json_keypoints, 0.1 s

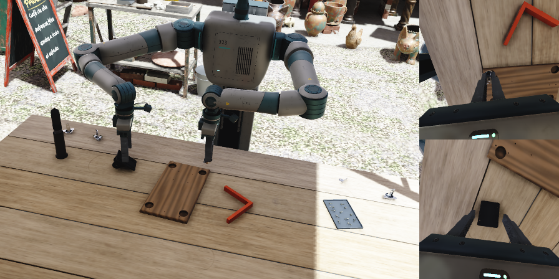R 554 -342 69, 0 0 -100, 97 24 0, 82. L 522 -22 91, -1 1 -100, 100 0 -1, 13. Base. Camera 1760 149 982, -83 -12 -54, -19 98 8
{"right": {"points": [554.5, -342.2, 189.1, 504.7, -353.8, 69.2, 603.4, -329.8, 69.0]}, "left": {"points": [522.9, -23.6, 211.0, 538.5, -22.1, 91.0, 505.7, -21.9, 91.2]}, "base": [0.0, 0.0, 0.000]}

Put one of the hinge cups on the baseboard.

{"right": {"points": [554.4, -341.8, 189.5, 504.7, -353.5, 69.6, 603.4, -329.5, 69.4]}, "left": {"points": [526.3, -39.7, 179.0, 537.1, -39.4, 59.0, 516.8, -37.9, 58.9]}, "base": [0.2, -0.1, 0.000]}
